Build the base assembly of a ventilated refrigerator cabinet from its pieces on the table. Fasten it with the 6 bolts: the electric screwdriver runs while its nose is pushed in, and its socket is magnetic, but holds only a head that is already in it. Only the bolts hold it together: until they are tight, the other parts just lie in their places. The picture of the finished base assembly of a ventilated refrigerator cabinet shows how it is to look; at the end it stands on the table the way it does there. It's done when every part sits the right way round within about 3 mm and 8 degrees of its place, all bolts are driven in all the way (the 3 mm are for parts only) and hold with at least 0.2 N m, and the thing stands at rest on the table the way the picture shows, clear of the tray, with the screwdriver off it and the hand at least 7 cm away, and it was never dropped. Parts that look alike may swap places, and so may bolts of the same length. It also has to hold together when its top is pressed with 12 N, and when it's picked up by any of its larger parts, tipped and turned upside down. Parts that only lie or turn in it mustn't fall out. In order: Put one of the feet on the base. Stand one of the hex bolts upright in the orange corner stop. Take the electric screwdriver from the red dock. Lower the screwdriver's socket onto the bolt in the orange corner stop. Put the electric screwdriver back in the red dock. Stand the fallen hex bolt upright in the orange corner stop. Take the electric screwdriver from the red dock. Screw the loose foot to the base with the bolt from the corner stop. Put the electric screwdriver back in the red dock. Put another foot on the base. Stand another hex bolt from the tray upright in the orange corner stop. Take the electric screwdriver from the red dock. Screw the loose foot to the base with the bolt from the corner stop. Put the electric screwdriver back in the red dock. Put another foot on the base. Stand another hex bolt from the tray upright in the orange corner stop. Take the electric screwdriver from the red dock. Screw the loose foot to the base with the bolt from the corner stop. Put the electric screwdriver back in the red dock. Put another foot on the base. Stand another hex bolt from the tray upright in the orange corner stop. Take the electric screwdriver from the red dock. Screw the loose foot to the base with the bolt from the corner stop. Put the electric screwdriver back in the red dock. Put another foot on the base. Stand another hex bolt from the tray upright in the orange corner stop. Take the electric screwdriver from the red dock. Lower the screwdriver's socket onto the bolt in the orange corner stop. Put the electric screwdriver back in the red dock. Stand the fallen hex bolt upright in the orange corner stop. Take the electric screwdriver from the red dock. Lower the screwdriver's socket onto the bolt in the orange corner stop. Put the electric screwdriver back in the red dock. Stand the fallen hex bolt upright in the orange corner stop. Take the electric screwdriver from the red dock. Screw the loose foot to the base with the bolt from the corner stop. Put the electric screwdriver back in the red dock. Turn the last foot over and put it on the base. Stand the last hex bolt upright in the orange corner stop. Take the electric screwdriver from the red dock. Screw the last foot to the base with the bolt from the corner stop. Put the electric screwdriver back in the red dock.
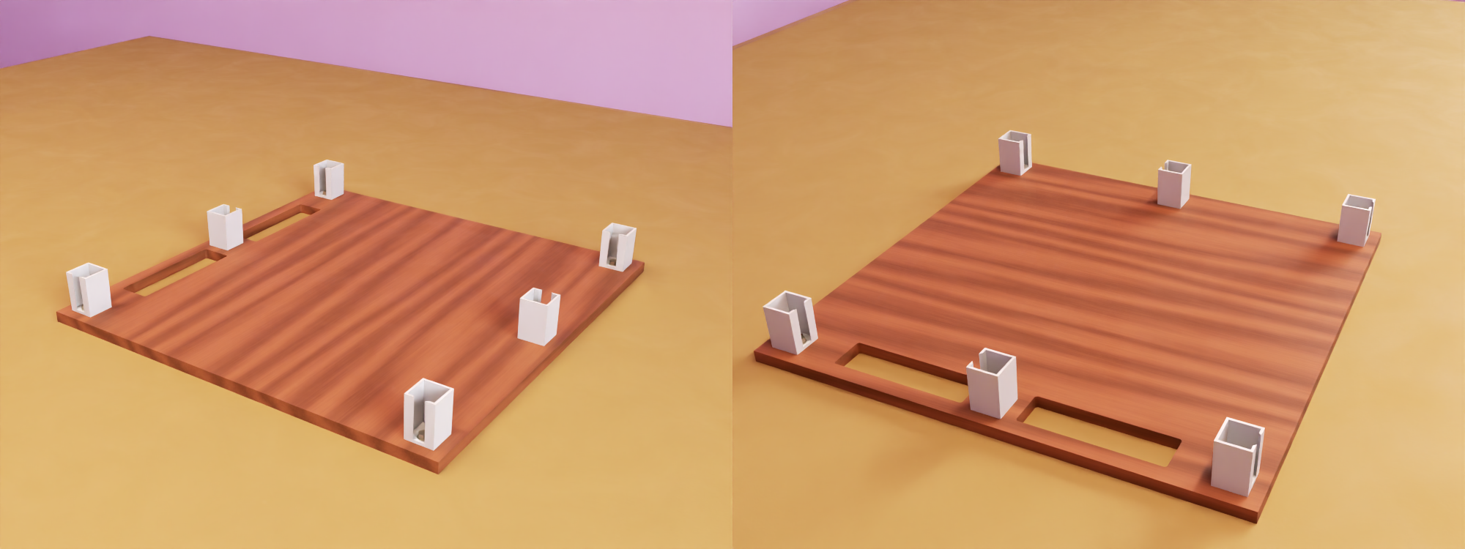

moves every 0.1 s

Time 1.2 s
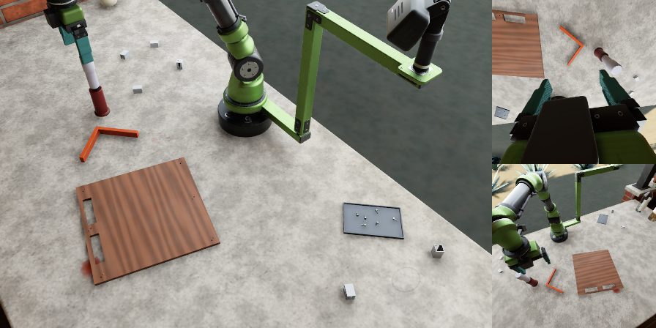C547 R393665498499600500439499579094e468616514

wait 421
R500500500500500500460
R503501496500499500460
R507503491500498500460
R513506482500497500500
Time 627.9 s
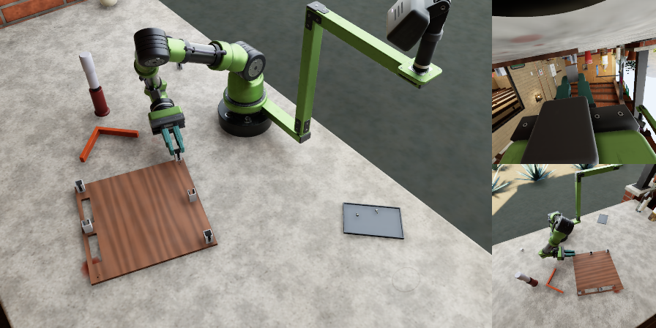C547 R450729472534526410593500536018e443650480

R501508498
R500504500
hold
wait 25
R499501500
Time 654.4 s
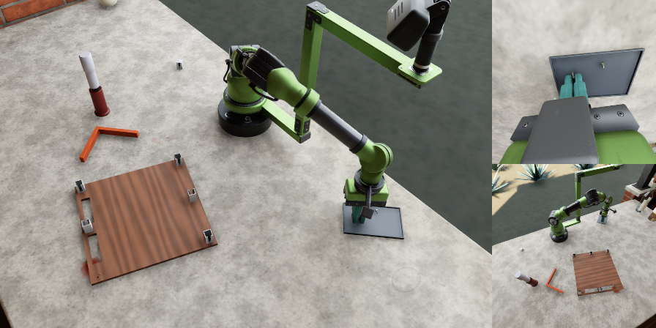C547 R568741424500600500600500497006e507648455

R500500500500500500497
hold
hold
R500500500500500500507
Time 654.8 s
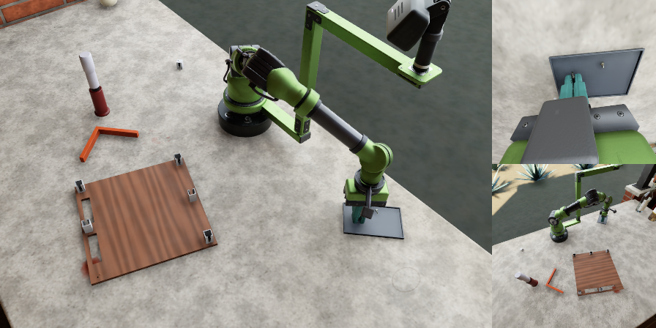C547 R568741424500600500600500497006e507648455

hold
hold
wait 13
R500500500500500500504
R500497500
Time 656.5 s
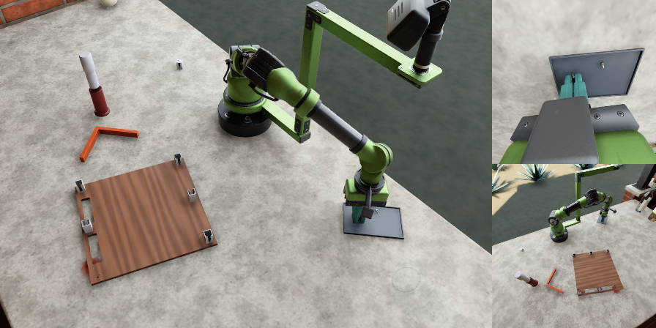C547 R568741424500600500600500497006e507648455

R498493500500501500500
R493489500499503501500
R485486500499505502500
R474484500498509503500
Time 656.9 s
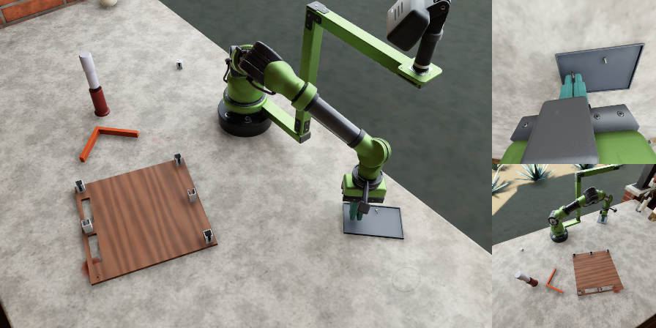C547 R565737424499600499600501493006e505644457

R463485501498512504500
R454487502497515506500
R448488504496517507500
R446488505496518507500
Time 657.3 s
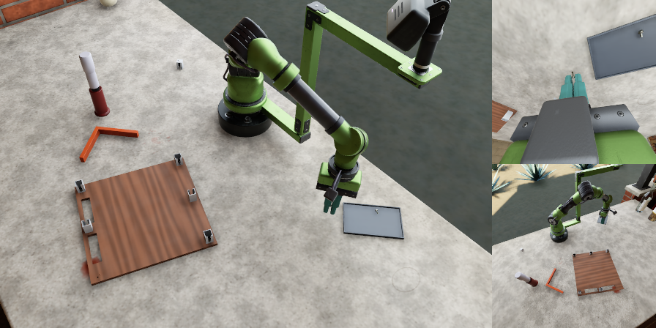C547 R546731425490599495595508471006e496634465

R446489507497518507500
R447490508497517508500
R447491509497517509500
R446492510496517509500
